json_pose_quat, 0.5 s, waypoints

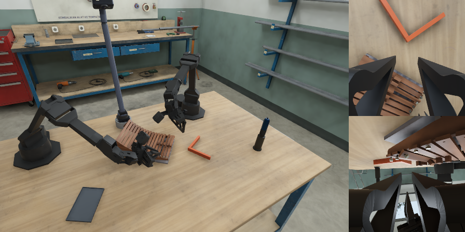R 401 48 76, -16 91 -39, -99 -17 0, 14. L 361 202 134, 21 24 -95, 97 -15 18, 30. Camera 1048 -253 751, -72 43 -54, 49 87 4
{"right": {"position": [0.401, 0.048, 0.076], "rotation": [0.356, -0.638, 0.537, 0.422], "gripper": 0.014}, "left": {"position": [0.361, 0.202, 0.134], "rotation": [0.021, -0.742, -0.650, -0.162], "gripper": 0.030}}

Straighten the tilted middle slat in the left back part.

{"right": {"position": [0.400, 0.047, 0.075], "rotation": [0.354, -0.638, 0.538, 0.421]}, "left": {"position": [0.316, 0.115, 0.102], "rotation": [0.068, -0.887, -0.426, -0.165]}}
